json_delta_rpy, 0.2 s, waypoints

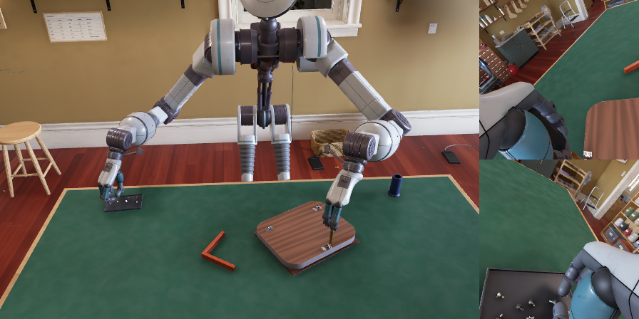R 454 -662 776, 3 1 -100, 89 -46 2, 2, tips 24 42 133, 27 75 135, 9 54 92. L 800 161 926, -1 -2 -100, -88 47 0, 22, tips 24 -37 153, 34 -79 154, 9 -80 155. Base. Camera 1793 -144 1795, -85 0 -53, 2 100 -3

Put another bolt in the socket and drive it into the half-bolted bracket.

{"right": {"position": {"x": 3.2, "y": 3.2, "z": -10.0}, "rotation": {"roll": -0.1, "pitch": -0.5, "yaw": -2.0}, "thumb": {"thumb_x": 0.6, "thumb_y": -0.5, "thumb_z": 0.1}, "index": {"index_x": 0.0, "index_y": 0.0, "index_z": -0.1}, "middle": {"middle_x": 0.0, "middle_y": -0.1, "middle_z": 0.0}}, "left": {"position": {"x": -0.7, "y": 1.2, "z": -6.0}, "rotation": {"roll": 0.0, "pitch": -0.1, "yaw": 0.0}, "grip": 0.06, "thumb": {"thumb_x": 1.0, "thumb_y": -25.9, "thumb_z": -8.9}, "index": {"index_x": -2.3, "index_y": 12.6, "index_z": -4.0}, "middle": {"middle_x": -0.5, "middle_y": 13.3, "middle_z": -6.0}}, "base": {"forward": 0.0, "left": 0.1, "turn_left": 0.0}}
